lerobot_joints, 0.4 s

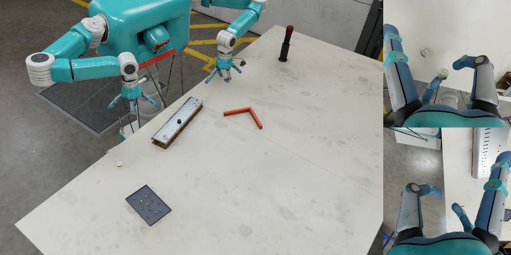R joints 70 81 -64 134 -88 85 -75, 341 -291 140, 0 0 -100, 80 -59 0, 30, tips 0 -22 111, 95 0 110, 0 22 111, -96 0 108. L joints 73 61 -81 128 -102 78 67, 351 212 52, 0 0 -100, 96 -27 0, 33, tips 0 22 111, 94 0 110, 0 -24 111, -92 0 112. Torso joints 381. Base. Camera 1307 -829 1091, -54 47 -70, 66 75 0
{"right_j1.pos": 69.6, "right_j2.pos": 80.7, "right_j3.pos": -63.7, "right_j4.pos": 133.7, "right_j5.pos": -87.5, "right_j6.pos": 84.8, "right_j7.pos": -74.8, "right_grip.pos": 24, "right_thumb_x.pos": 0.0, "right_thumb_y.pos": -21.5, "right_thumb_z.pos": 111.3, "right_index_x.pos": 95.1, "right_index_y.pos": 0.0, "right_index_z.pos": 109.6, "right_middle_x.pos": 0.0, "right_middle_y.pos": 21.5, "right_middle_z.pos": 111.3, "right_ring_x.pos": -96.0, "right_ring_y.pos": 0.0, "right_ring_z.pos": 108.5, "left_j1.pos": 73.0, "left_j2.pos": 61.3, "left_j3.pos": -80.8, "left_j4.pos": 127.5, "left_j5.pos": -102.0, "left_j6.pos": 77.7, "left_j7.pos": 67.1, "left_grip.pos": 26, "left_thumb_x.pos": 0.0, "left_thumb_y.pos": 22.3, "left_thumb_z.pos": 110.9, "left_index_x.pos": 94.5, "left_index_y.pos": 0.0, "left_index_z.pos": 110.0, "left_middle_x.pos": 0.0, "left_middle_y.pos": -24.3, "left_middle_z.pos": 110.7, "left_ring_x.pos": -92.2, "left_ring_y.pos": 0.0, "left_ring_z.pos": 112.1, "t1.pos": 380.5, "forward.pos": 0.0, "left.pos": 0.0, "turn_left.pos": 0.0}

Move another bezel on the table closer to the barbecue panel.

{"right_j1.pos": 69.6, "right_j2.pos": 80.7, "right_j3.pos": -63.7, "right_j4.pos": 133.7, "right_j5.pos": -87.6, "right_j6.pos": 84.8, "right_j7.pos": -74.8, "right_grip.pos": 23, "right_thumb_x.pos": 0.0, "right_thumb_y.pos": -21.5, "right_thumb_z.pos": 111.3, "right_index_x.pos": 96.3, "right_index_y.pos": 0.0, "right_index_z.pos": 109.0, "right_middle_x.pos": 0.0, "right_middle_y.pos": 21.9, "right_middle_z.pos": 111.2, "right_ring_x.pos": -96.1, "right_ring_y.pos": 0.0, "right_ring_z.pos": 108.4, "left_j1.pos": 68.7, "left_j2.pos": 70.8, "left_j3.pos": -81.6, "left_j4.pos": 130.9, "left_j5.pos": -104.1, "left_j6.pos": 74.0, "left_j7.pos": 58.3, "left_grip.pos": 26, "left_thumb_x.pos": 0.0, "left_thumb_y.pos": 23.3, "left_thumb_z.pos": 110.9, "left_index_x.pos": 96.0, "left_index_y.pos": 0.0, "left_index_z.pos": 108.5, "left_middle_x.pos": 0.0, "left_middle_y.pos": -22.9, "left_middle_z.pos": 110.8, "left_ring_x.pos": -95.7, "left_ring_y.pos": 0.0, "left_ring_z.pos": 108.7, "t1.pos": 380.5, "forward.pos": 0.0, "left.pos": 0.0, "turn_left.pos": 0.0}
